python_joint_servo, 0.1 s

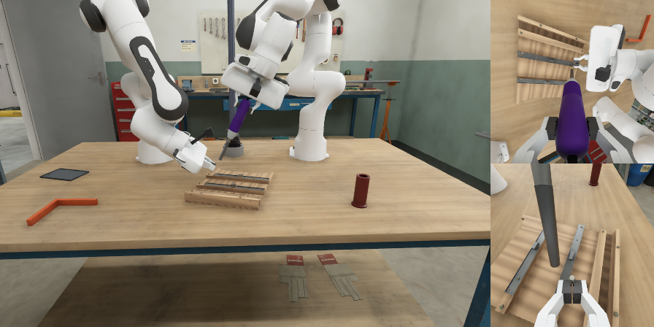R joints -26 26 51 142 91 32 23, 446 -72 863, 0 83 -56, 100 0 0, 2. L joints 18 -13 18 142 39 42 8, 431 39 1054, -2 -43 -90, 0 -90 43, 33. Camera 1343 5 1186, -94 4 -33, 4 100 0
right.servo_j([-0.446, 0.453, 0.886, 2.476, 1.586, 0.566, 0.410])
right.gripper.move(0.002)
left.servo_j([0.321, -0.222, 0.311, 2.479, 0.678, 0.732, 0.146])
left.gripper.move(0.033)

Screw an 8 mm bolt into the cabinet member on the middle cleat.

right.servo_j([-0.447, 0.453, 0.886, 2.476, 1.587, 0.567, 0.409])
right.gripper.move(0.000)
left.servo_j([0.310, -0.212, 0.310, 2.436, 0.651, 0.743, 0.169])
left.gripper.move(0.000)
